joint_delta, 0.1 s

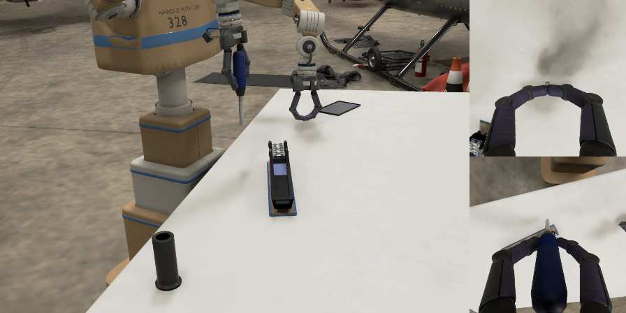R joints 122 24 -113 111 -69 17 85, 389 -191 230, 9 2 -100, 0 100 2, 26, tips 0 -21 145, 0 21 146. L joints 78 15 -95 73 -70 -7 25, 432 128 32, 2 -13 -99, 52 85 -10, 0, tips 0 7 130, 0 -6 130. Torso joints 498. Base. Camera 1108 -1338 558, -51 78 -37, 85 53 -6

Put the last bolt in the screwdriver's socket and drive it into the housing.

R501500500500499501500485t500516494i500478492 L453547565556527468653500t500499499i500506495 B500500500
